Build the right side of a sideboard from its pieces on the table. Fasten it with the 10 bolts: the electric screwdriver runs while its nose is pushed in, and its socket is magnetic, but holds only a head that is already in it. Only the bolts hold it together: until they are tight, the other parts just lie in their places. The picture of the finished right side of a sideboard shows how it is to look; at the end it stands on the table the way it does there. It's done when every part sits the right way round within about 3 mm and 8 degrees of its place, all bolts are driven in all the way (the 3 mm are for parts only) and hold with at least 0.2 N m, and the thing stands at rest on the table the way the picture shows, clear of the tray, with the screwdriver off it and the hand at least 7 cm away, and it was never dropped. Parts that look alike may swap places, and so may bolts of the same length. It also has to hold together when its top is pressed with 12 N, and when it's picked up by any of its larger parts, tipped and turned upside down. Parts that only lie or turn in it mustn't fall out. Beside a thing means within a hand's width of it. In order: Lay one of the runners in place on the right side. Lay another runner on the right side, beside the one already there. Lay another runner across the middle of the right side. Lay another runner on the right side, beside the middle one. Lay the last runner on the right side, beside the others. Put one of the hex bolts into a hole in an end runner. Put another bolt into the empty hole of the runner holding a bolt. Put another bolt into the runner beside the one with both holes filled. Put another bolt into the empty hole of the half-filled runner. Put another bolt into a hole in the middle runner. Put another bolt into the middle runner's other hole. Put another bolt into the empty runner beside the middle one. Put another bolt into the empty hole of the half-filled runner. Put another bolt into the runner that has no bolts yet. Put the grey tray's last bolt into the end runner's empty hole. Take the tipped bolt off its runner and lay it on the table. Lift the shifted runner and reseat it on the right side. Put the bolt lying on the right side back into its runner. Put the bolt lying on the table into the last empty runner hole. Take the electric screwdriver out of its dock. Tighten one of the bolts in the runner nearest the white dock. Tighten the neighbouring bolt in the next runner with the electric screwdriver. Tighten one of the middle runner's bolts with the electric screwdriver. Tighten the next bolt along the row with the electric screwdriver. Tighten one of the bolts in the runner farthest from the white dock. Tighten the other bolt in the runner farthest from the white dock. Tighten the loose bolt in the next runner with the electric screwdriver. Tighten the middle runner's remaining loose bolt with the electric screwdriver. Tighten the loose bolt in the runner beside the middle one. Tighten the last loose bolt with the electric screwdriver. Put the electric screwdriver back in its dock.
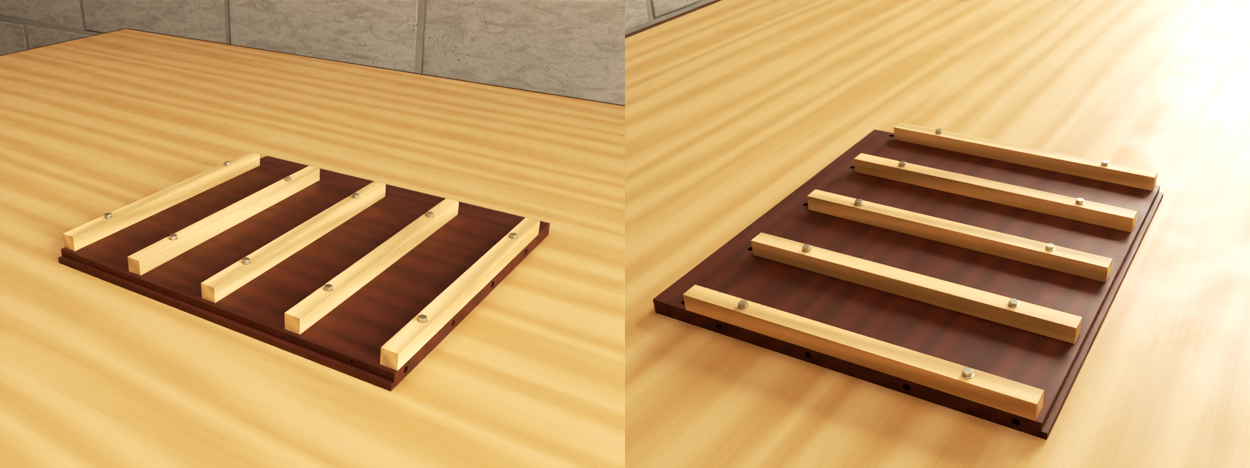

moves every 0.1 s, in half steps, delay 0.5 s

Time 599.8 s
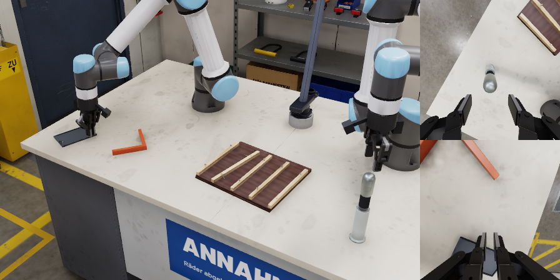C532 R375740647490599503458499409012 L605687516500600500497500600062

R456508512503500510500
R480502505501500506500
hold
hold
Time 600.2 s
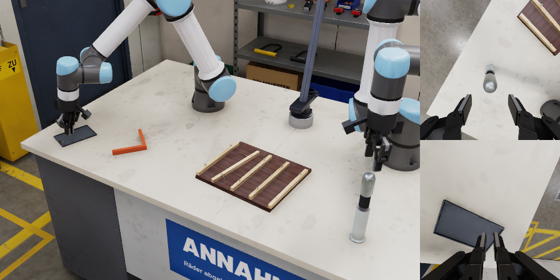C532 R353743653481598508460500408012 L605687516500600500497500600062

hold
hold
hold
hold
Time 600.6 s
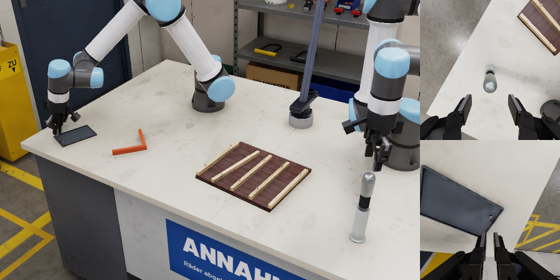C532 R344744655477597510460500408012 L605687516500600500497500600062

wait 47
R500500500501500502500
R502504499503500505500
R505508497504498511500
R511514496508498521500
R514518492512498528500
R514522492512498528500
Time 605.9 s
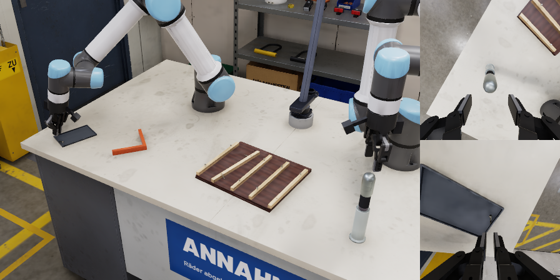C532 R344744655476596510460500408012 L605687516500600500497500600062

R512520493511498526500
R508516498507498516500
R505514497504500507500
R501510497502500503500
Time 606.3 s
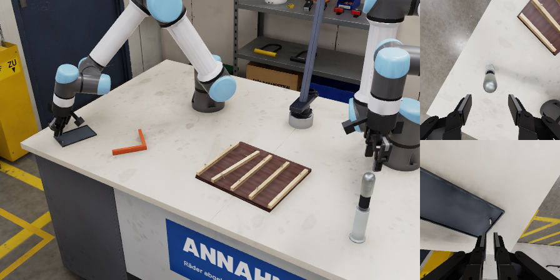C532 R346747654463592515461500408012 L605687516500600500497500600062

hold
R500502500
hold
R499502503
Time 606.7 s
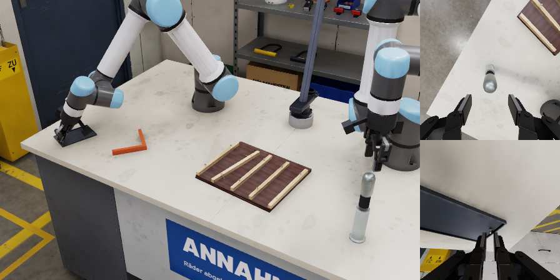C532 R348750653451585520462500407012 L605687516500600500497500600062

R500502504
R501502506
R502502508
R503500510
R503498510
